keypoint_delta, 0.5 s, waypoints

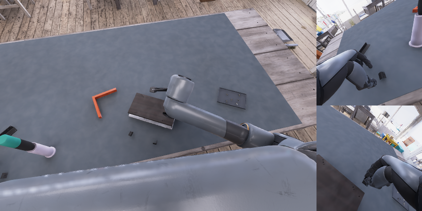R 69 575 363, -1 100 0, 18 0 98, 0, tips 17 41 123, 24 55 125, 6 53 125, -14 43 56. L -686 648 19, 18 98 2, 29 -3 -96, 21, tips 17 -20 124, 26 -72 125, 6 -44 75, -13 -40 67. Base. Camera 693, 0 89 46, 100 0 0

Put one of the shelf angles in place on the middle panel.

R482530489497499496504499504t502515495i499491496m500493497r500500501 L500500500501500496499500505t500500500i500501500m500500500r500500500 B500500500
